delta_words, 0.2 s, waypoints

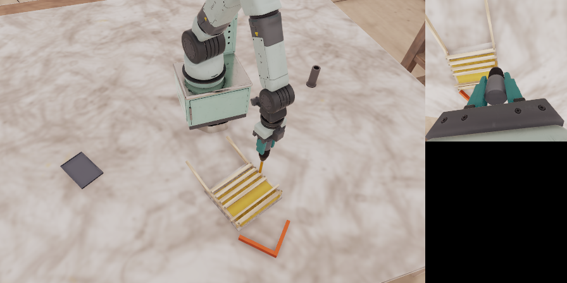R 175 817 630, 0 100 1, 78 0 63, 36. Camera 1010, 0 78 62, 100 0 0

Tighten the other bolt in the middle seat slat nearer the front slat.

R up 2 tipaway 0 close 36
